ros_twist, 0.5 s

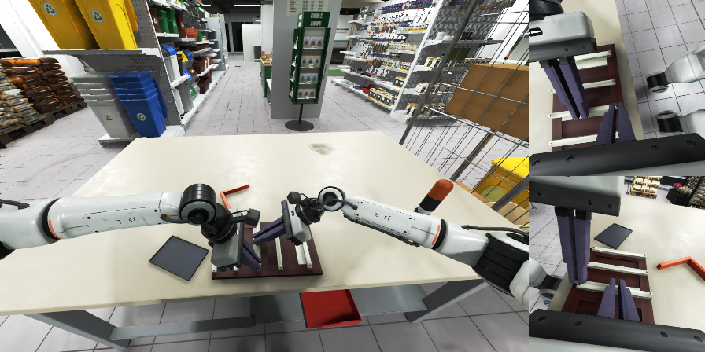R 471 -7 38, 3 75 -66, 100 -3 1, 8. L 390 2 46, -2 -38 -92, -100 3 0, 6. Base. Head -4 38. Camera 155 -6 532, 79 -5 -61, -7 -100 0

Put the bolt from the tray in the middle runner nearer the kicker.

right_twist: {linear: {x: 0.000, y: 0.000, z: 0.000}, angular: {x: 0.00, y: 0.00, z: 0.00}}
right_gripper: {position: 0.009}
left_twist: {linear: {x: 0.004, y: 0.000, z: -0.009}, angular: {x: 0.00, y: 0.00, z: 0.00}}
left_gripper: {position: 0.000}
cmd_vel: {linear: {x: 0.000, y: 0.000}, angular: {z: 0.000}}
head: {pan: 0.00, tilt: 0.00}
